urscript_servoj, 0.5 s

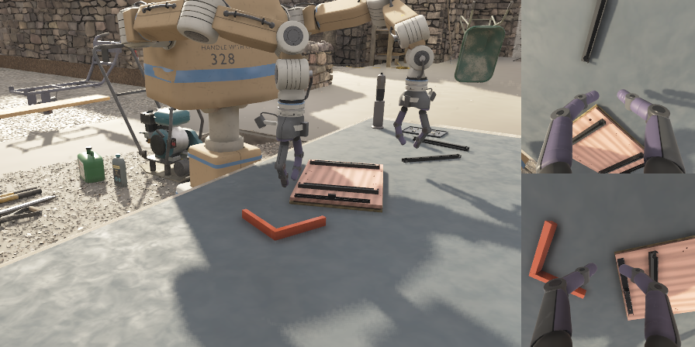R joints 100 1 -117 57 -72 21 34, 485 -136 833, 0 0 -100, -40 92 0, 33, tips 0 -25 146, 0 24 146. L joints 107 27 -127 72 -65 22 -45, 484 321 842, 0 -1 -100, 100 0 0, 27, tips 0 22 146, 0 -21 147. Torso joints 443. Base. Camera 1257 -817 1196, -75 58 -33, 61 79 0
servoj([1.7476, 0.0131, -2.0336, 0.9909, -1.2484, 0.3669, 0.5964]) # right
rq_move(189) # right
set_thumb([0.000, -0.025, 0.146]) # right
set_index([0.000, 0.024, 0.146]) # right
servoj([1.8746, 0.4728, -2.2085, 1.2555, -1.1348, 0.3860, -0.7812]) # left
rq_move(200) # left
set_thumb([0.000, 0.022, 0.146]) # left
set_index([0.000, -0.021, 0.147]) # left
set_torso([0.443])
set_base([0.000, 0.000, 0.0000])

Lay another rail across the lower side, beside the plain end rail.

servoj([1.7365, 0.0106, -2.0389, 0.9831, -1.2410, 0.3643, 0.5940]) # right
set_index([0.000, 0.024, 0.147]) # right
servoj([1.8371, 0.6469, -2.2319, 1.0985, -1.1763, 0.3929, -1.4682]) # left
set_index([0.000, -0.021, 0.146]) # left
set_torso([0.447])
